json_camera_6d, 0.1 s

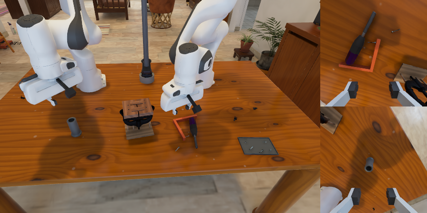R -376 -31 713, -2 77 63, -59 50 -63, 45. L 95 12 834, -1 78 62, -86 31 -40, 54. Camera 669, 1 -78 -63
{"right": {"position": [-0.376, -0.031, 0.713], "rotation": [0.804, 0.387, -0.452, -0.595, 0.501, -0.629], "gripper": 0.045}, "left": {"position": [0.095, 0.012, 0.834], "rotation": [0.504, 0.542, -0.673, -0.864, 0.305, -0.401], "gripper": 0.054}}

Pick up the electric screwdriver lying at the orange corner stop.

{"right": {"position": [-0.376, -0.031, 0.713], "rotation": [0.804, 0.387, -0.452, -0.595, 0.501, -0.629], "gripper": 0.045}, "left": {"position": [0.118, 0.024, 0.842], "rotation": [0.375, 0.582, -0.722, -0.927, 0.226, -0.299], "gripper": 0.054}}
